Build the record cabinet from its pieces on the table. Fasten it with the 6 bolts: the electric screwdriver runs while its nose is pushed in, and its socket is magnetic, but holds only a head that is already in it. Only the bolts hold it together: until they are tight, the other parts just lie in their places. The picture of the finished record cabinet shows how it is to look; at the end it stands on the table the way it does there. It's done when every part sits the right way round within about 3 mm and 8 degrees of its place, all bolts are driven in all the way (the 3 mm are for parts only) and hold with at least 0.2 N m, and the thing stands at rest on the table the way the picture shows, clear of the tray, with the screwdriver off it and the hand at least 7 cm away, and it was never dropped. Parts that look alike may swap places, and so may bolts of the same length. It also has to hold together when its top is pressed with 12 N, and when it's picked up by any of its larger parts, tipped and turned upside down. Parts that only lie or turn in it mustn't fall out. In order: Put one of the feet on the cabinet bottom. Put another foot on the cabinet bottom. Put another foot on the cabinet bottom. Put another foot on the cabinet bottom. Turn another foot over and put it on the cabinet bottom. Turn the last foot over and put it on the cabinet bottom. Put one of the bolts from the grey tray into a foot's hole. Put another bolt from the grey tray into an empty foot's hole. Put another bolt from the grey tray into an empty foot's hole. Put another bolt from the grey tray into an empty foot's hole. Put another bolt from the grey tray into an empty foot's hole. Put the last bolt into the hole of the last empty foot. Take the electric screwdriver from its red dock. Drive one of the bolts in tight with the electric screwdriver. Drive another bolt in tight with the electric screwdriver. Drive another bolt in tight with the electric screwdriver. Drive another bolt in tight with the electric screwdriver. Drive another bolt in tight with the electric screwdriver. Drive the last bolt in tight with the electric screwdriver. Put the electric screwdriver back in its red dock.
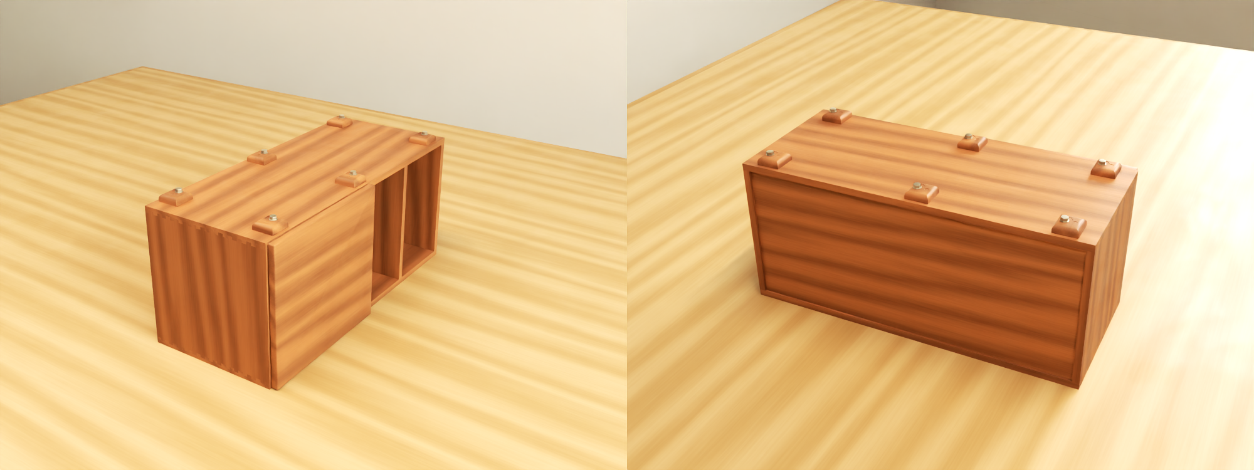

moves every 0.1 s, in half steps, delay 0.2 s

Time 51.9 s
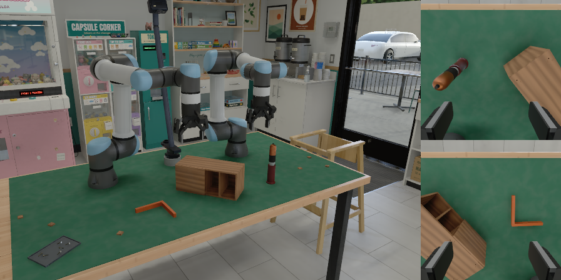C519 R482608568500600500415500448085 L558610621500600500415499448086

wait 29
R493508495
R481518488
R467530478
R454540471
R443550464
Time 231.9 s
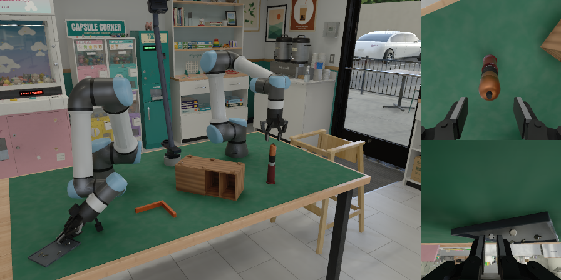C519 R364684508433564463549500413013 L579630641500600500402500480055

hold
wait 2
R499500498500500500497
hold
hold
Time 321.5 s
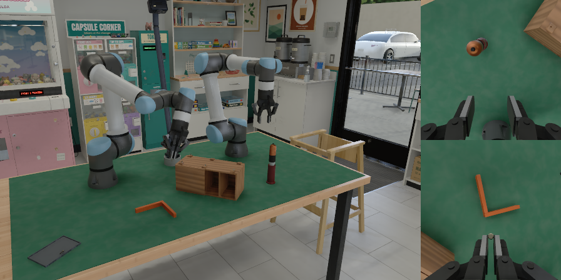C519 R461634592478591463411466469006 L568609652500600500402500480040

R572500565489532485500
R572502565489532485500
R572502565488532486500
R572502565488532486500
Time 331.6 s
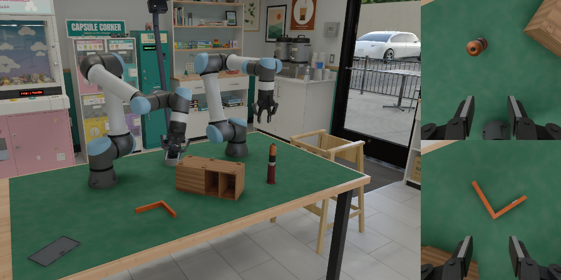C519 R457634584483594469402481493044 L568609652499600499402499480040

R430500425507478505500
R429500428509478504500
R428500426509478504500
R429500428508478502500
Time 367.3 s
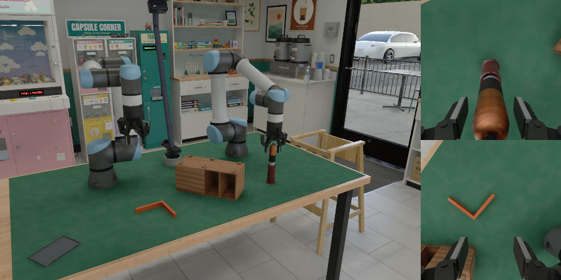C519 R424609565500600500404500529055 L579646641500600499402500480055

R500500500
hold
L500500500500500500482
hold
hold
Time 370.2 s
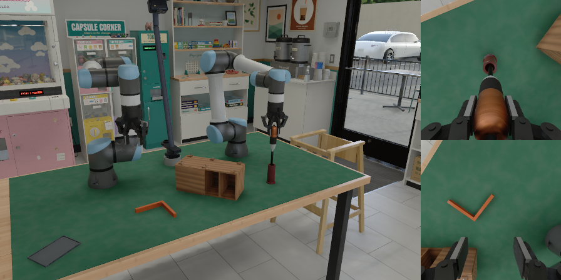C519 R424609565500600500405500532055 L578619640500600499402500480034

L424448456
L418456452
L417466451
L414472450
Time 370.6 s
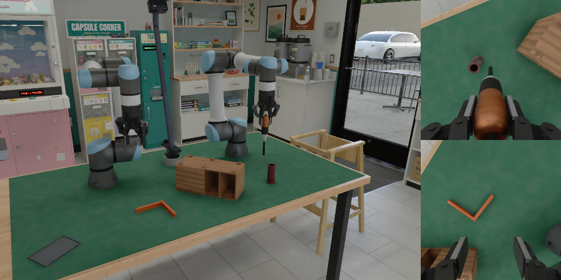C519 R424609565500600500405500532055 L564605632500600500402500480034

L418482452
L425492457
L441504465
L455516473
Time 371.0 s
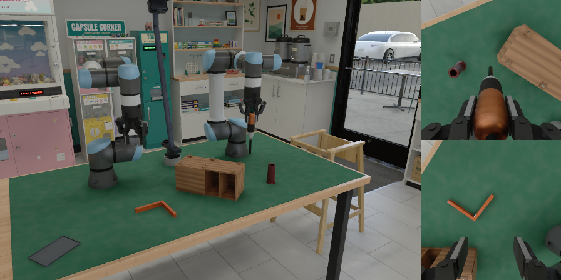C519 R424609565500600500405500532055 L547600622500600500402500480034

L471522485
L486522492
L496514498
hold
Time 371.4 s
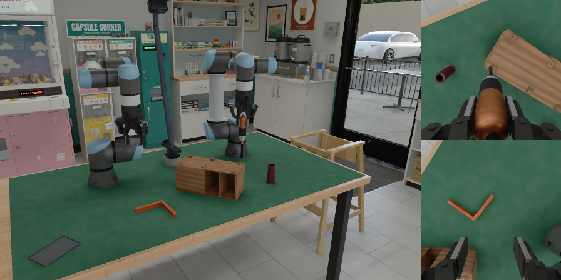C519 R424609565500600500405500532055 L538604617500600500402500480034

L500500500
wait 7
L501500502
L500502504
L498502505
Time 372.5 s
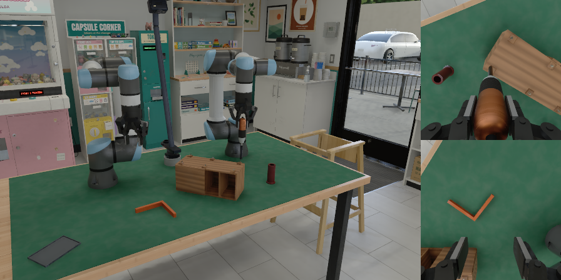C519 R424609565500600500405500532055 L538606617499600500402499480034

L497502506
L497504506
L498504508
L498504508
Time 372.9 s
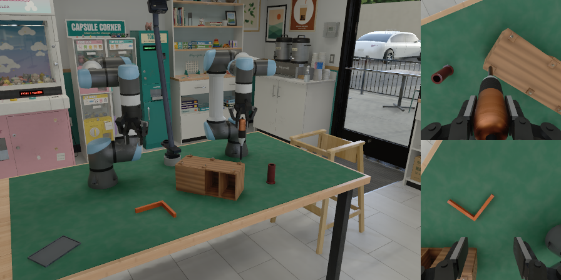C519 R424609565500600500405500532055 L537607618499600500402499480034

L498504505
L499504503
L499502503
L500502500
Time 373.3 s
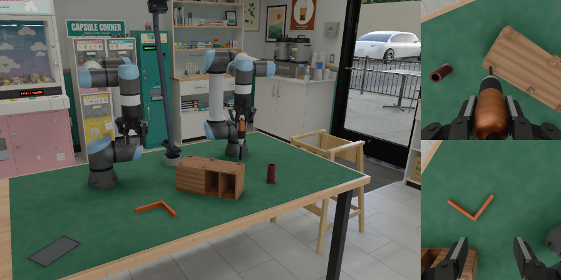C519 R424609565500600500405500532055 L537608619499600500402499480034

hold
L500502500
L500502500
L500502500
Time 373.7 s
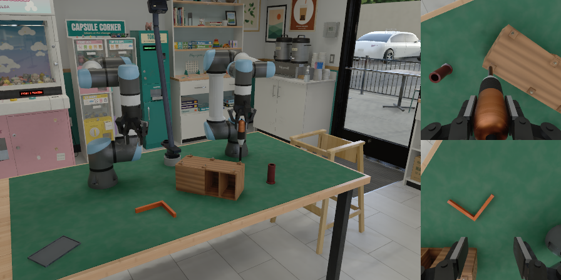C519 R424609565500600500405500532055 L537609620499600500402499480034

L500502500
hold
L500498500
hold
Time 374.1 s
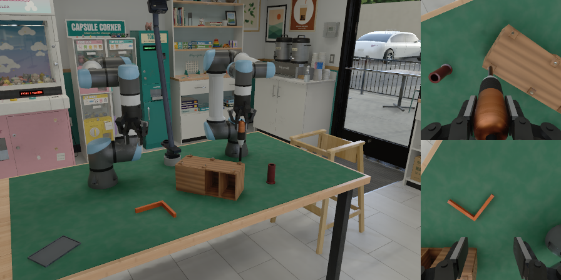C519 R424609565500600500405500532055 L537609620499600500402499480034

hold
hold
hold
hold
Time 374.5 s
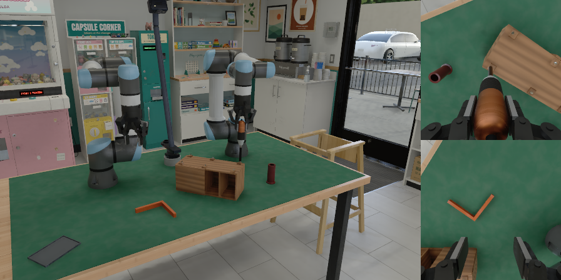C519 R424609565500600500405500532055 L537609620499600500402499480034

hold
hold
hold
L500500500
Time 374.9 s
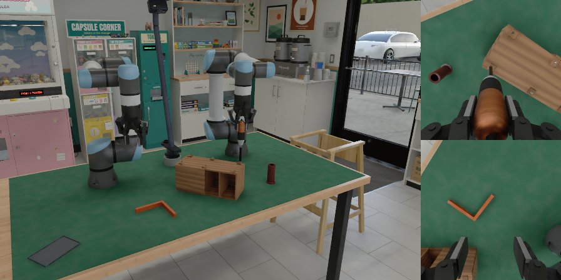C519 R424609565500600500405500532055 L537609620499600500402499480034

L500502500
L500502500
L500502500
L500502500
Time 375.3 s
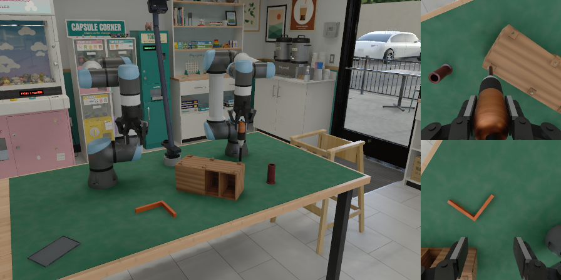C519 R424609565500600500405500532055 L537610619500600500402499480034

hold
L500504500
hold
L500504500
hold
L500504500
hold
L500506500
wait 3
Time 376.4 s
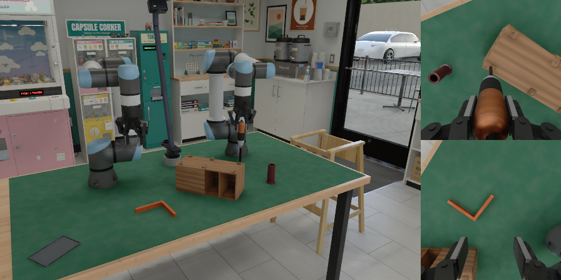C519 R424609565500600500405500532055 L537610619499600500402499480034

L500506500
hold
L500506500
L500508500
hold
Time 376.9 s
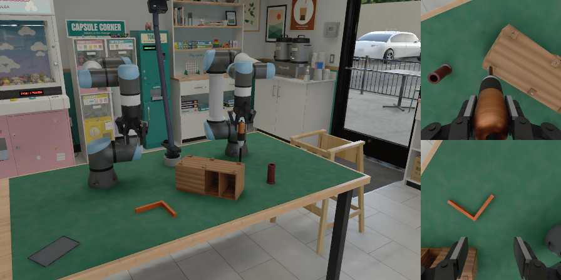C519 R424609565500600500405500532055 L537610619499600500402499480034

hold
hold
hold
hold
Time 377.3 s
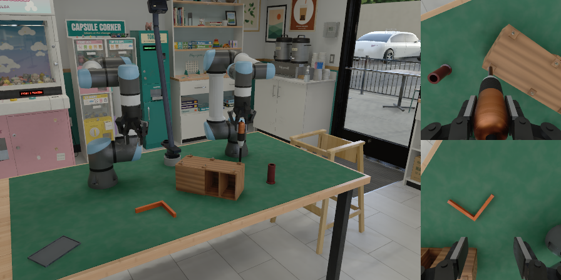C519 R424609565500600500405500532055 L537611619499600500402499480034

L500508500
hold
hold
hold
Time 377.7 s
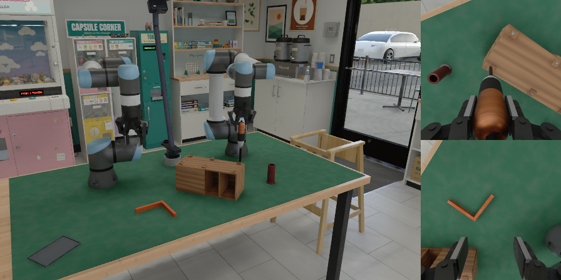C519 R424609565500600500405500532055 L537611619499600500402499480034

hold
hold
L500508500
hold
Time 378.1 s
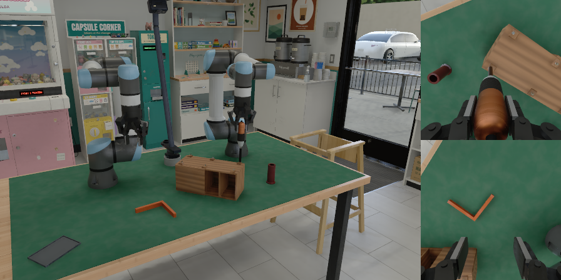C519 R424609565500600500405500532055 L537611619499600500402499480034

hold
hold
hold
hold
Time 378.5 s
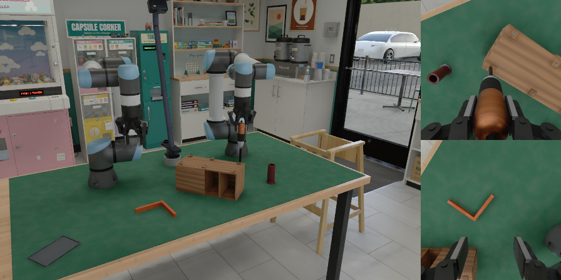C519 R424609565500600500405500532055 L537611619499600500402499480034

L500508500
hold
hold
hold
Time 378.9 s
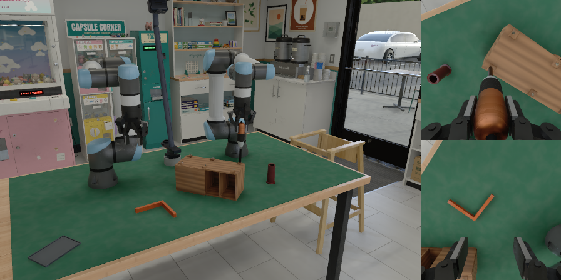C519 R424609565500600500405500532055 L537611619499600500402499480034

L500508500
hold
hold
hold
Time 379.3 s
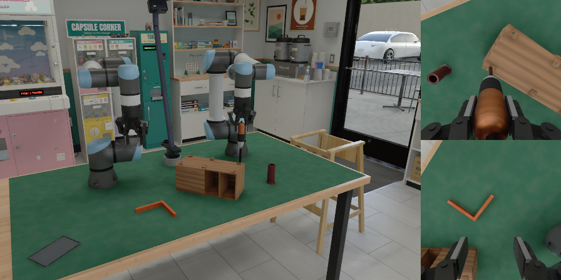C519 R424609565500600500405500532055 L537612619500600500402499480034

hold
L500508500
hold
hold
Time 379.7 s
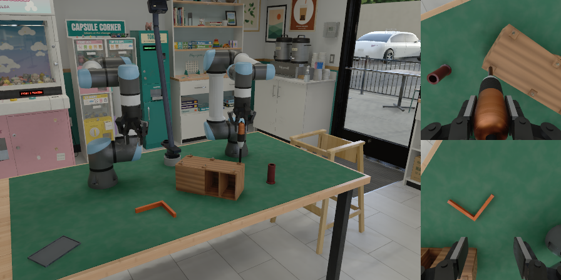C519 R424609565500600500405500532055 L537612619500600500402499480034

hold
L500508500
hold
hold
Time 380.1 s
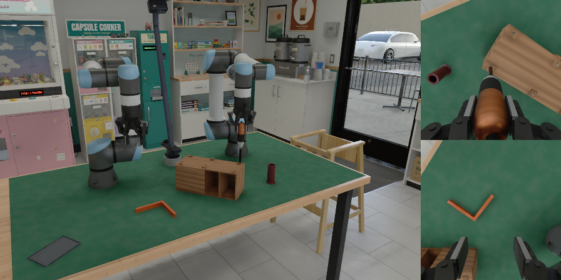C519 R424609565500600500405500532055 L537612619500600500402499480034

hold
L500508500
hold
hold
